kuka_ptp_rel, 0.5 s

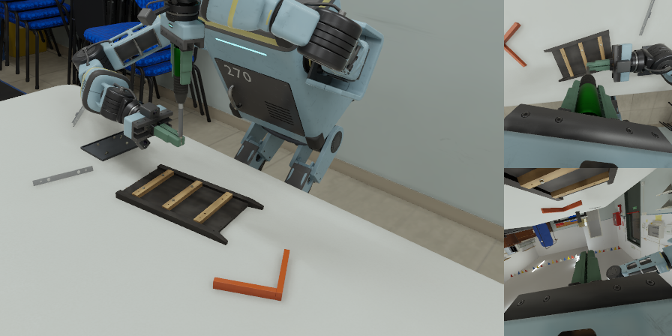R joints 92 33 -76 105 -47 24 -69, 472 72 910, -1 100 -9, -100 -1 0, 2. L joints 145 24 -83 94 113 -103 54, 473 81 1068, 0 0 -100, -34 -94 0, 31. Torso joints 334. Base. Camera 1222 830 1461, -70 -51 -50, -62 78 8

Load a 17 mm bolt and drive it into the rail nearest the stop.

R: GRIP(0.3)
L: PTP_REL {A1 -0.49, A2 0.20, A3 -0.15, A4 0.65, A5 -0.38, A6 0.44, A7 0.26}
L: GRIP(0.0)
